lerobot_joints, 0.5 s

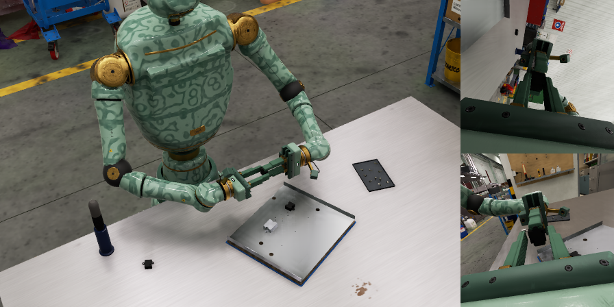R joints 39 21 -59 82 -58 48 -112, 441 80 139, 2 100 0, 100 -2 0, 36. L joints 24 31 -29 82 -77 83 151, 441 97 138, -1 -100 0, 1 0 100, 22. Torso joints 326. Base. Camera 1608 -652 1380, -68 36 -64, 51 86 -5
{"right_j1.pos": 38.7, "right_j2.pos": 20.7, "right_j3.pos": -59.4, "right_j4.pos": 81.5, "right_j5.pos": -58.2, "right_j6.pos": 47.6, "right_j7.pos": -112.3, "right_grip.pos": 32, "left_j1.pos": 24.3, "left_j2.pos": 30.7, "left_j3.pos": -29.1, "left_j4.pos": 82.4, "left_j5.pos": -77.5, "left_j6.pos": 83.5, "left_j7.pos": 150.8, "left_grip.pos": 20, "t1.pos": 326.4, "forward.pos": 0.0, "left.pos": 0.0, "turn_left.pos": 0.0}

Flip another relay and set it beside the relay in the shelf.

{"right_j1.pos": 37.8, "right_j2.pos": 25.1, "right_j3.pos": -58.1, "right_j4.pos": 83.8, "right_j5.pos": -57.8, "right_j6.pos": 49.9, "right_j7.pos": -113.3, "right_grip.pos": 32, "left_j1.pos": 26.0, "left_j2.pos": 34.3, "left_j3.pos": -29.9, "left_j4.pos": 83.0, "left_j5.pos": -79.6, "left_j6.pos": 83.9, "left_j7.pos": 148.7, "left_grip.pos": 15, "t1.pos": 326.4, "forward.pos": 0.0, "left.pos": 0.0, "turn_left.pos": 0.0}
